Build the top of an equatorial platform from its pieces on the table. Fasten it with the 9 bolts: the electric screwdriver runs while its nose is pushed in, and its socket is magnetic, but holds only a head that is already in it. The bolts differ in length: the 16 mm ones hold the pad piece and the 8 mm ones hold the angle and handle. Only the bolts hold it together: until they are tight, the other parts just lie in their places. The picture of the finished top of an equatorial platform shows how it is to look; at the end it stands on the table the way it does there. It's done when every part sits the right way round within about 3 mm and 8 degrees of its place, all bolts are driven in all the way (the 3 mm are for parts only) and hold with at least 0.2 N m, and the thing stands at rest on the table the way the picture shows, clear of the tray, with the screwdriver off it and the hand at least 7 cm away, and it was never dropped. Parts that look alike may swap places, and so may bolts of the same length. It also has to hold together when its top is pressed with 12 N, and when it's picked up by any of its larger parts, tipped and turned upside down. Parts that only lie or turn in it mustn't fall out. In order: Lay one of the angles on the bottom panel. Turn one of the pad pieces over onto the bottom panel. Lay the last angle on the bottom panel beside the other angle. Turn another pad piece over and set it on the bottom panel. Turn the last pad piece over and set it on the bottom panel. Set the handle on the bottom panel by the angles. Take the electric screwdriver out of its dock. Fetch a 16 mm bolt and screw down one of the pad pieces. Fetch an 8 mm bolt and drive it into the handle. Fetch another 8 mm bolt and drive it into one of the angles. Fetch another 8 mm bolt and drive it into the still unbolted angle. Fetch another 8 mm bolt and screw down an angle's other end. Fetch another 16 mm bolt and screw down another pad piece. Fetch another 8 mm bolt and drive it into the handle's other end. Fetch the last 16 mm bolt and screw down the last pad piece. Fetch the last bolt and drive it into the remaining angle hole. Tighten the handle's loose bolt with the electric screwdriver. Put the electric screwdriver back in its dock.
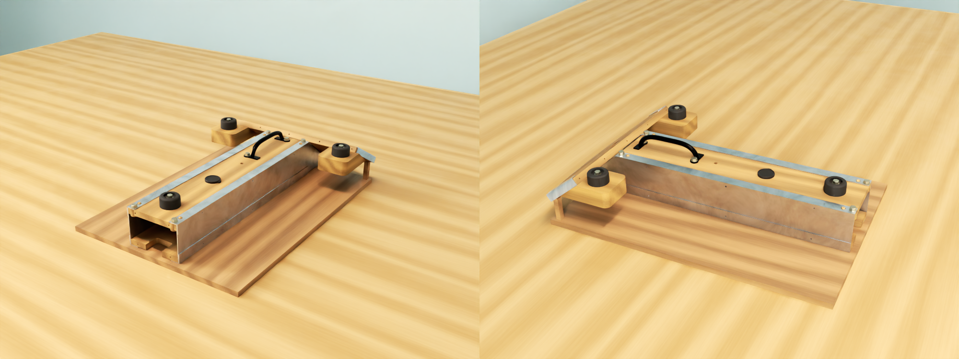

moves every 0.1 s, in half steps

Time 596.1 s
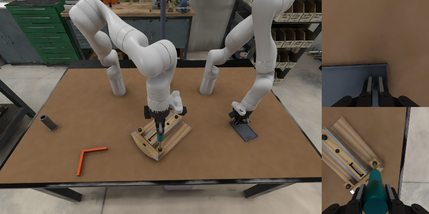C549 R500628331500600500508500400034e440542386 L616684384504600504464497593008e594534397

hold
R500506500
hold
hold
Re512494512
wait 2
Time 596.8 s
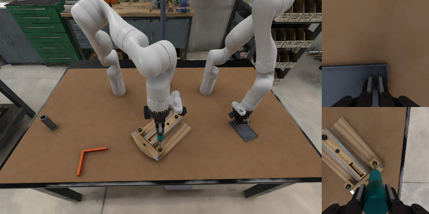C549 R500628331501600500507500400034e442541387 L616684384504600504464497593008e594534397

hold
hold
hold
R500514500 L500504500
R500522500 L500508500
R500526500
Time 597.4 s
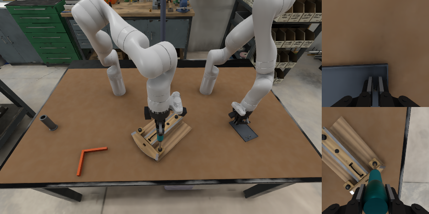C549 R500629331500600500508500400034e442541387 L616685384504600504464497593008e595534397

R500526500
L500506500500500500495
hold
R498526500
hold
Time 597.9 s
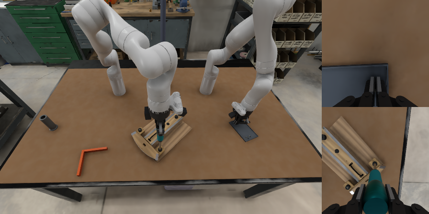C549 R500629331500600500508500400034e442541387 L617685384504600504464498593002e595534397

hold
R498526500
hold
hold
R500526500
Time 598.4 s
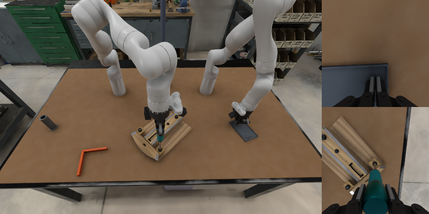C549 R500629331500600500508500400034e442541387 L617685384504600504464498593002e595534397

hold
R500526500
hold
R498528500
hold
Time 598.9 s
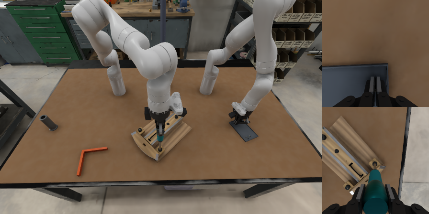C549 R500629331500600500508500400034e442541387 L617685384504600504464498593002e595534397

hold
hold
hold
hold
R500528500
